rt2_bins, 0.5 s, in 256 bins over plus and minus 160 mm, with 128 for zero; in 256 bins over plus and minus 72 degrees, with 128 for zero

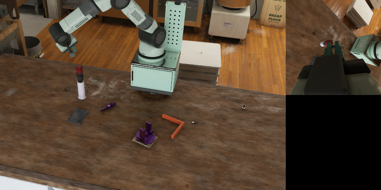R 215 -416 336, -65 -4 -76, -60 63 48, 13. Camera 1693 292 1228, -79 -17 -59, -23 97 3

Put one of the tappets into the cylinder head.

0 170 213 128 145 123 146 255
